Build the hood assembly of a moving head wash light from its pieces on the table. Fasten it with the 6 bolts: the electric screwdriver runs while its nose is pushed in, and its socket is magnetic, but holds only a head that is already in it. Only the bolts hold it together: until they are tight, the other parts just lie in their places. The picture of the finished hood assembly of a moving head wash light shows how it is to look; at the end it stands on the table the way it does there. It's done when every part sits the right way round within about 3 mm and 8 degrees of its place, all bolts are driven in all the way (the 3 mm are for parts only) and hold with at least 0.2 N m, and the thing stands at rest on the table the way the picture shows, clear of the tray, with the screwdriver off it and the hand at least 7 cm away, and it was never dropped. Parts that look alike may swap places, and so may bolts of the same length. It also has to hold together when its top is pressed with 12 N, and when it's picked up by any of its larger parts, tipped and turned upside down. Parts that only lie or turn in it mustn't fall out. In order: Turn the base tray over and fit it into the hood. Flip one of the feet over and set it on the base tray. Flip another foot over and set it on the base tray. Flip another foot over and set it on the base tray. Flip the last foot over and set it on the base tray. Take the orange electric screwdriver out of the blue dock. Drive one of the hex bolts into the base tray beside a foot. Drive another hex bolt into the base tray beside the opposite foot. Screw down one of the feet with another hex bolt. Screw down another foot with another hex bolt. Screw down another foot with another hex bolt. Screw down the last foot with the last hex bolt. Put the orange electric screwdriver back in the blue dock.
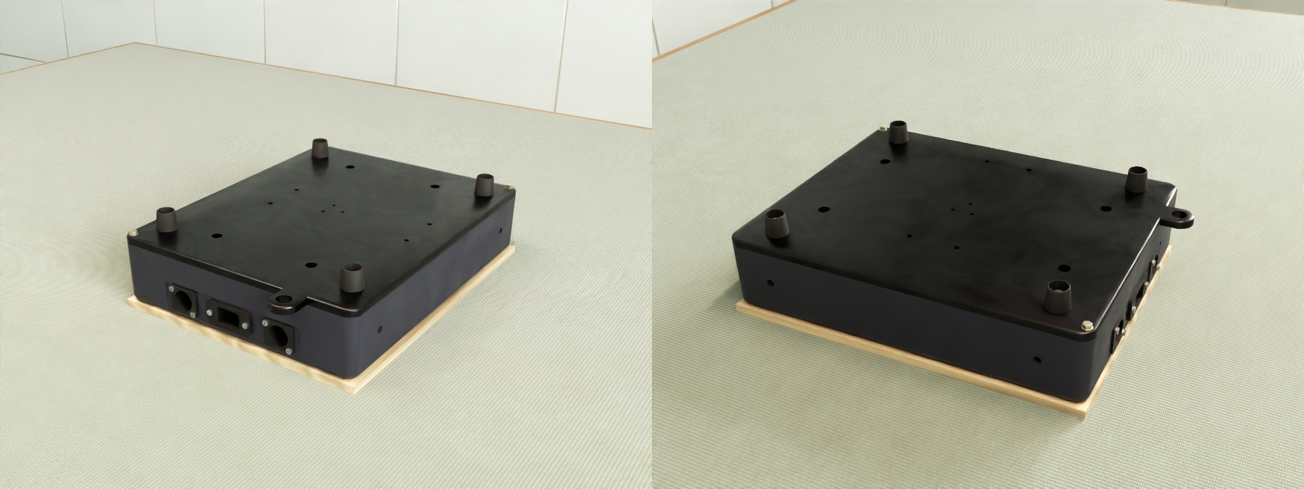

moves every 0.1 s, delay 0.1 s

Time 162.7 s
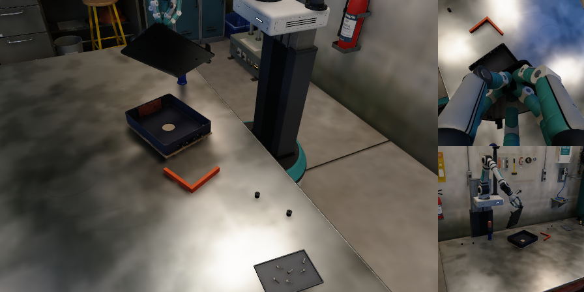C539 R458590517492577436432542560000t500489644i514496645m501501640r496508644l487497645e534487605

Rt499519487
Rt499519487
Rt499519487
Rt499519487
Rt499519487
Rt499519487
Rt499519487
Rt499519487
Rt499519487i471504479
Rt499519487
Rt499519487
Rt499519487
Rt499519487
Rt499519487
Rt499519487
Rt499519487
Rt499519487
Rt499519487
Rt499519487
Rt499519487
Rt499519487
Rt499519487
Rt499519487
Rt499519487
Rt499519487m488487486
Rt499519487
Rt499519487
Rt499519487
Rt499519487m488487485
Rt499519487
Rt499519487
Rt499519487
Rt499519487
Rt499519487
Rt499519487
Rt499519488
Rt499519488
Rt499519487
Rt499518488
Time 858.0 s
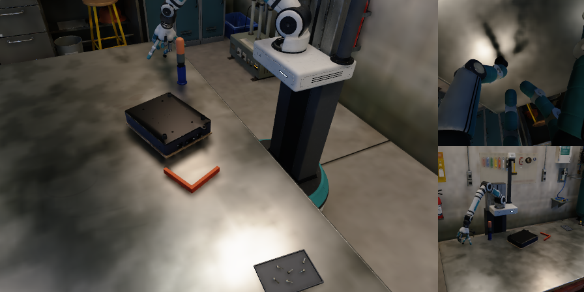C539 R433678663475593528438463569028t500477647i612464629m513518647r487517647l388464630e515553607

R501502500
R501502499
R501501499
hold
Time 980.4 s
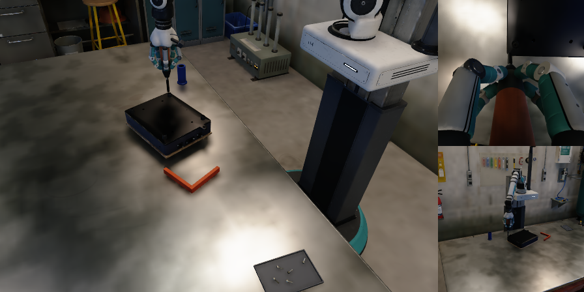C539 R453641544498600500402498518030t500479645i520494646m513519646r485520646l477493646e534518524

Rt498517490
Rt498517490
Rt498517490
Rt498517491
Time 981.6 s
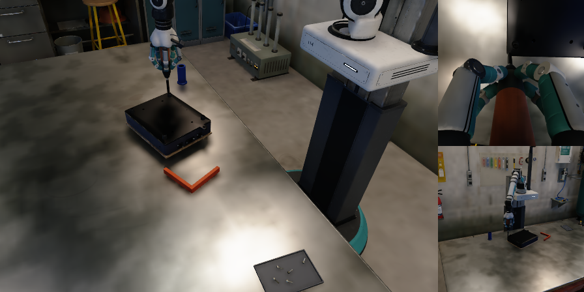C539 R453642544498600500402498518030t500479645i520494646m513519646r485520646l477493646e533518524

Rt498517490
R502502500t498517490
Rt498517490
R502502500t498517490
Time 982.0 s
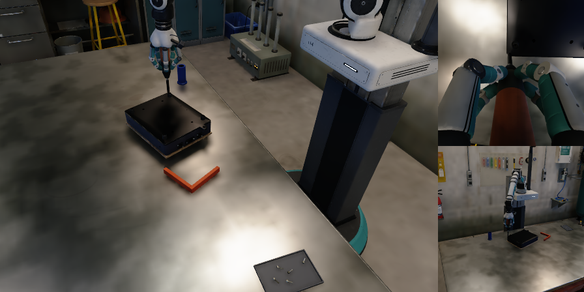C539 R453642544498600500402498518030t500479645i520494646m513519646r485520646l477493646e533518524

Rt498517490
R502503499t498517491
Rt498517491
Rt498517490i473509481
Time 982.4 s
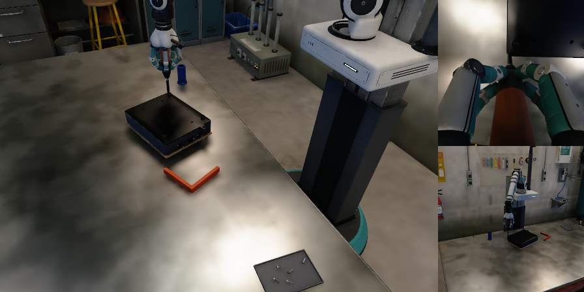C539 R453642544498600500402498518030t500479645i520494646m513519646r485520646l477493646e533519524

Rt498517490
Rt498517490
R502503500t498517491i473509482
Rt498517491l530513479
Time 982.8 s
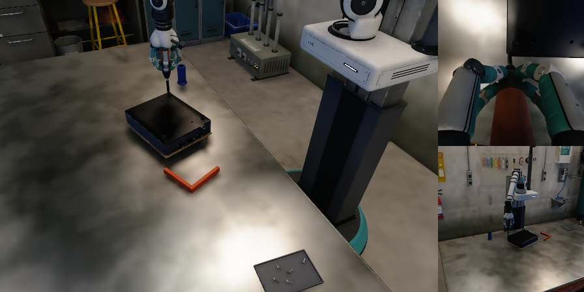C539 R453642544498600500402498518030t500479645i520494646m513519646r485521646l477493646e533519524

Rt498517491
Rt498517490m482480484
Rt498517490
R502503499t498517490
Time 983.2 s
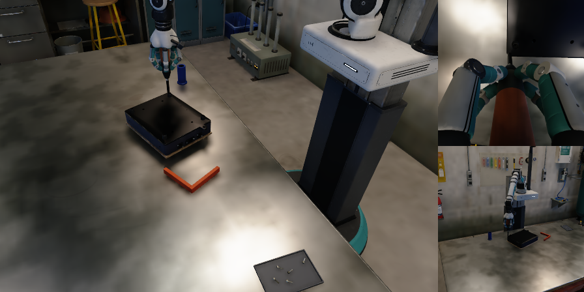C539 R453643544498600500402498518030t500479645i520494646m513519646r485520646l477493646e533519524

Rt498517491
Rt498517491r516473481
Rt498517491
Rt498517490
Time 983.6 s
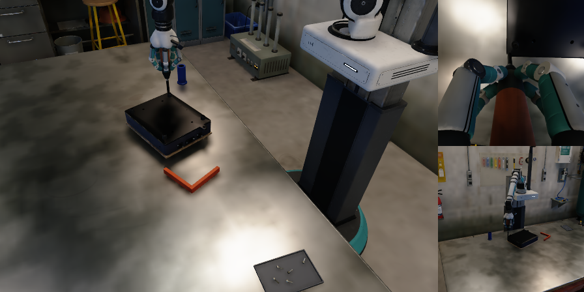C539 R453643544498600500402498518030t500479645i520494646m513519646r485521646l477493646e533519524

Rt498517490
Rt498517490
Rt498517490
R502502499500500500500t498517490i475514482m478483484r511468480l534507477
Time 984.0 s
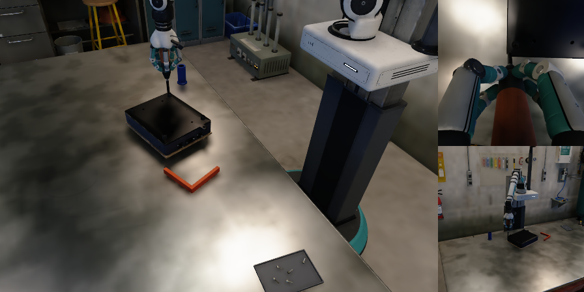C539 R453643544498600500402498517030t500479645i516488645m518514645r491524645l475501645e533519524

Rt498516491i481521484m473490485r505465480l537495477
R502502500t498517491i483524485m472492486r502464481l535489481
R502503500t498517491i484526485m471493486r501464481l536487481
Rt498517490i483525484l537491479
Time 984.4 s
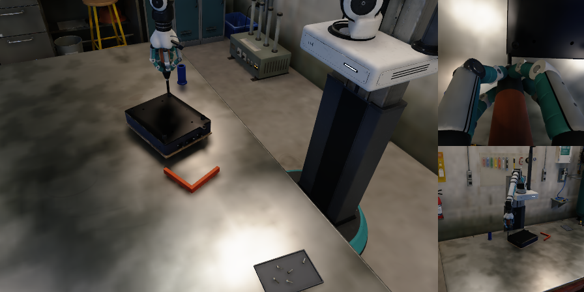C539 R453643544498600500401498517029t500478645i515491645m511516645r484521646l472494646e533519524

Rt498517490i482520484m480488486l538501478
Rt497517490i483512487m487486488r520472480l539509477
Rt497518489i486500492m491486489r523475480l539514476
Rt497519489i487495494m492486490r524475480l538516476
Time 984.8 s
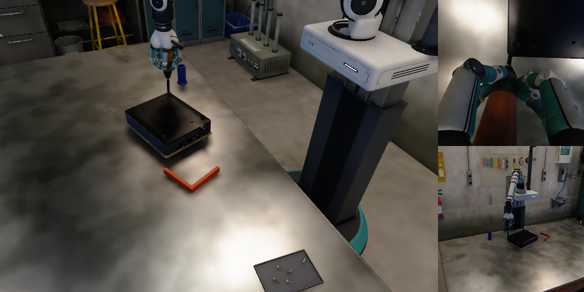C539 R453643545498600501402498517030t500478645i513506640m504518643r476517646l470488647e533519524

Rt497519489i486494494r524475480
Rt497519489i485494493
Rt497519489i484493493r522473479
Rt497519489i483493493m488488490r523472478l539513476
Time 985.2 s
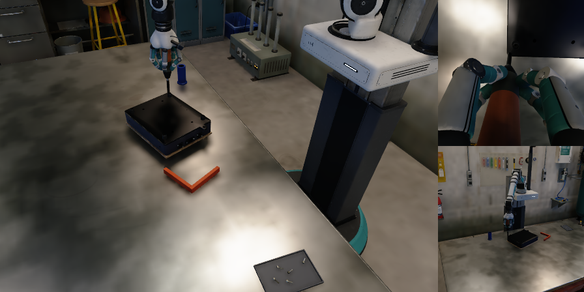C539 R453643544498600501402498517029t500478645i514503642m507517644r480519646l470491647e533519524

Rt497519489i483492493
Rt497520488i482491492m487489490r522473478l539513475
R502502500t497520488i482491492m486490490
R502500500t497520488i481490492
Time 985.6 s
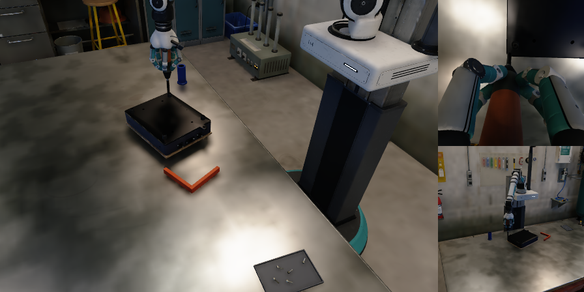C539 R453643544498600500402498517029t500478646i516502643m509516644r482520646l471493647e533519524

R502498500t497521488i481490492m485491490r521472477
R503496500t498521487i481489492r521471477
R503496500t498515492i487497495m491493494r516478486l529509485
Rt500505498i496498499m497498499r505493497l509503497
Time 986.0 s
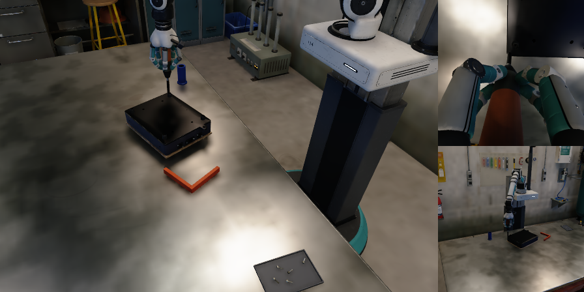C539 R453642544498600500402498517029t500477646i516501643m510516645r483520646l471493647e533518524

Rt500500499i499500500m500501500r499500500l500499500
Rt500500499i500500499r499500500l499500500
Rt500500499i500500499r500500499l500500499
Rt500500499i501499499m500501499r500500499
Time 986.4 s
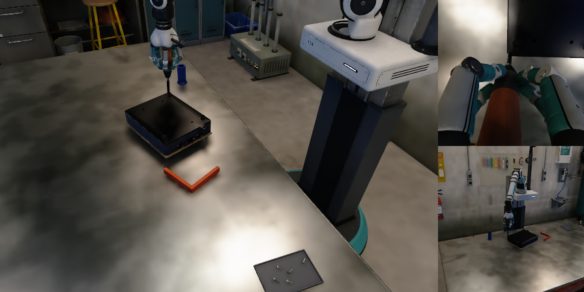C539 R453642544498600500402498517033t500475646i518501643m510517645r481522647l468492648e534518524

Rt500497500i503498500m501503500r499502499l499499499
R501498499t500497500m502503500l498499499
Rm501502500r499502500
Ri504497502m503503501r500501500l500499500
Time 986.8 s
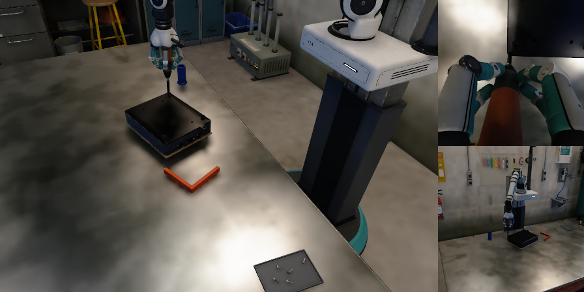C539 R453641544498600500402498517038t500473646i520500643m512520645r480524646l467492647e534518524

Rt500499500i507494502m504503501r501500500l502499500
R501499500i506495502l503500500
R500499501500500499500i504496501r502499500l503500500
R500499501501500499500
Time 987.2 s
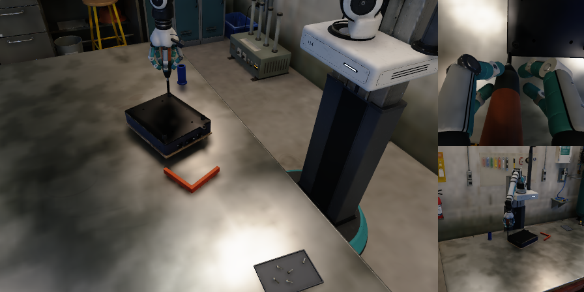C539 R453641544499600500402499517041t500471646i526494645m515523646r481524646l469491647e533518524

R500499501501500499500m501501500l502500500
Rt500499501i501498501m502501501r501500500l502500500
Ri501498501
hold
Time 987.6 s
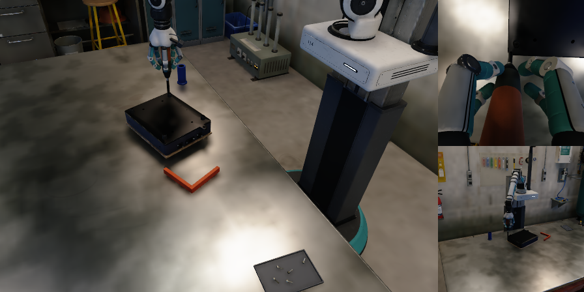C539 R453641545500600501402500517042t500471647i527492646m517524646r482524646l471491647e533519524

hold
hold
hold
Ri501500500
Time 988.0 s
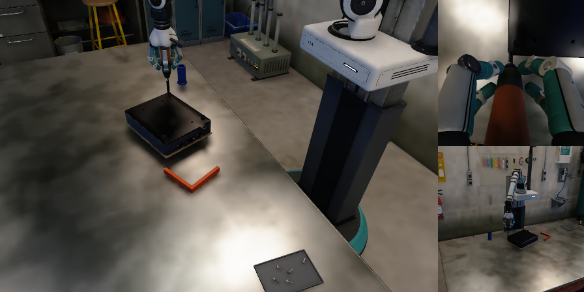C539 R453641545500600501402500517043t500470647i527491647m517524647r482524646l471491647e533519524

Rt500503500i498501500m498498500r501499500l503501500
Rt500505500i495501500m497496500r503497500l505501500
Rt500505500m497496500l505501500
Rt500505500i495501500m497496500r503497500l505501500
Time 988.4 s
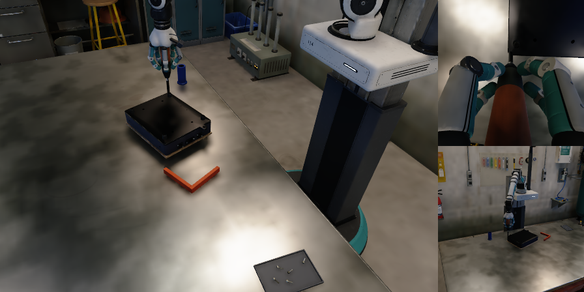C539 R453642545500600501402500517037t500474647i525492647m515521647r484522646l474492647e533519524

Rt500505500i495502500m500499500r502497500l505502500
Rt500503498i497501498m498496498r501498499l504501498
Rt500511494i485505491m490486491r509487492l516505491
Rt500519489i474508483m483476483r516478484l526508483
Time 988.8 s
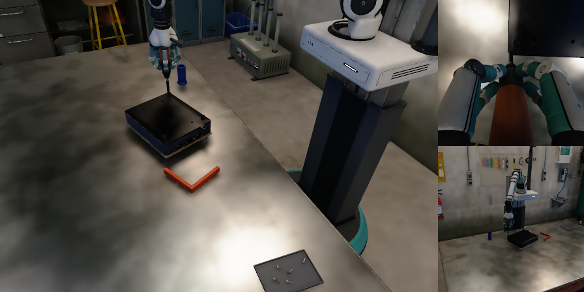C539 R453641545500600501402500517033t500476647i523493647m515520647r485521647l476493647e533519524

Rt500523487i470510480m480473479r519474480l531510480
Rt500522487r518475481l530510480
Ri471509481
hold
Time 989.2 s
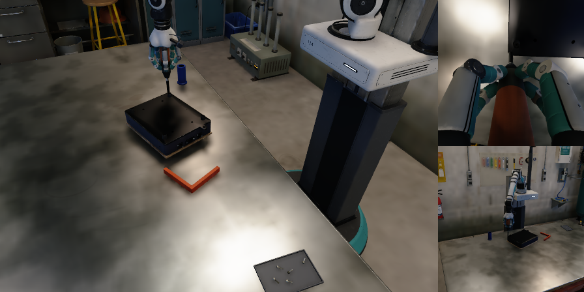C539 R453642545500600501402500517030t500478646i521493645m514519646r485520645l478493646e533519524

Rr519476481
hold
hold
hold
hold
hold
Rm481475480
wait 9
Rr520476480
hold
Rl529510480
Rm480475479
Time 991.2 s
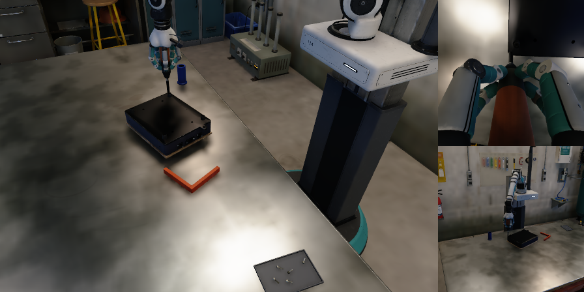C539 R453642545500600501402500517030t500478646i521493646m514519646r486520645l478493646e533519524

hold
Ri472509481
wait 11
Rm479475479
hold
hold
hold
hold
Rr520476480
hold
hold
R501496499
R501493499t500521488
R501490499
R502488500i472509482
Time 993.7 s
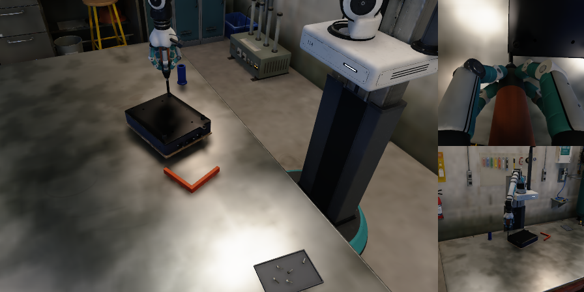C539 R453641545500600501402500517030t500478646i521493645m514519646r486520645l478493646e533519523

R502489500
R501489500
R501487500r521476480
R502483500
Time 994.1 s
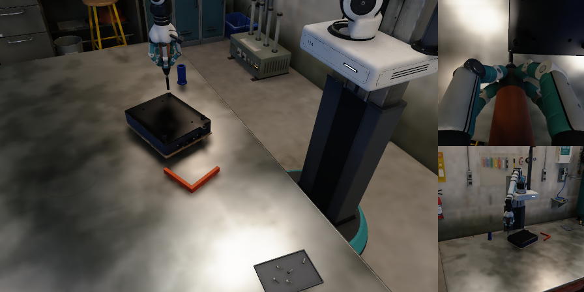C539 R453637545500600501402500517030t500478646i521493646m514519646r486520645l478493646e535516523

R502482500
R501484500
R504490494500499500500
R509495485500497500500m479476479
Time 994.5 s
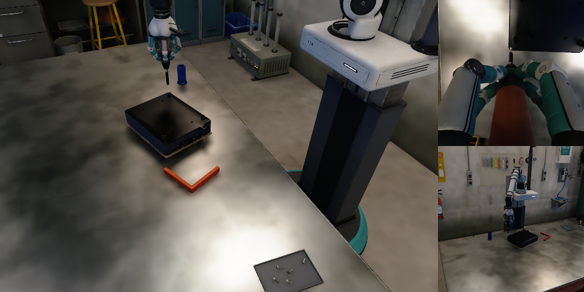C539 R453631545500600501402499517030t500478646i521493646m514519646r486520645l478493646e537513522

R512497477500495500500
R512497474500495500500
R512498473500495500500
R514499473500494500500
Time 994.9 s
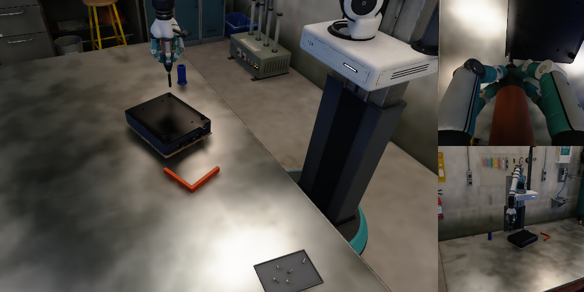C539 R457631535500600501401500511030t500478646i521493646m514519646r486520645l478493646e539508518

R517499467500493500500
R521499459500492500500
R523499453500490500500l529511480
R524499452500490500500
